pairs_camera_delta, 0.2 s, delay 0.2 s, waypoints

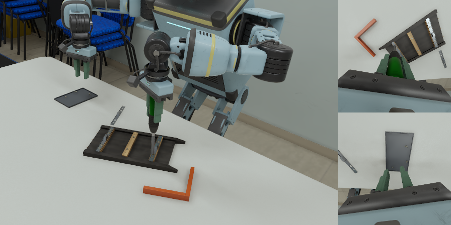R -349 -152 1407, -8 86 50, -92 -26 30, 30. L -44 8 1028, -8 86 50, -53 -46 71, 31. Base. Camera 1461, 8 -86 -50

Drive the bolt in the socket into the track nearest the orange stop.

R: position x=+0 y=+0 z=-1 | L: position x=-1 y=+2 z=+2 rotation rx=-0.4 ry=+0.0 rz=+0.0 grip=-31 | base forward=+0 left=-1 turn_left=+0.0
